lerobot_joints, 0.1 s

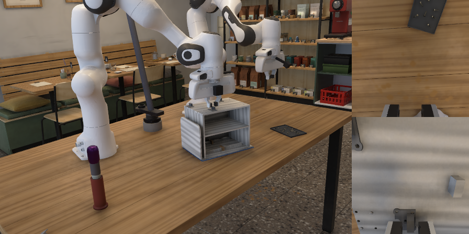R joints 44 2 -6 134 0 44 -124, 460 -46 980, 0 0 -100, 31 95 0, 18. L joints 28 -29 -41 155 -25 51 -177, 431 439 1008, 0 0 -100, -7 -100 0, 24. Camera 1325 -1063 1343, -70 65 -30, 69 72 -6
{"right_j1.pos": 43.8, "right_j2.pos": 2.2, "right_j3.pos": -5.6, "right_j4.pos": 134.0, "right_j5.pos": 0.3, "right_j6.pos": 43.7, "right_j7.pos": -123.8, "right_grip.pos": 22, "left_j1.pos": 27.9, "left_j2.pos": -29.4, "left_j3.pos": -41.4, "left_j4.pos": 155.0, "left_j5.pos": -25.0, "left_j6.pos": 50.6, "left_j7.pos": -177.0, "left_grip.pos": 30}

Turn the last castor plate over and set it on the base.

{"right_j1.pos": 42.9, "right_j2.pos": 0.8, "right_j3.pos": -6.2, "right_j4.pos": 132.4, "right_j5.pos": 0.2, "right_j6.pos": 47.3, "right_j7.pos": -121.7, "right_grip.pos": 62, "left_j1.pos": 27.8, "left_j2.pos": -29.4, "left_j3.pos": -41.3, "left_j4.pos": 155.0, "left_j5.pos": -25.0, "left_j6.pos": 50.6, "left_j7.pos": -177.0, "left_grip.pos": 30}
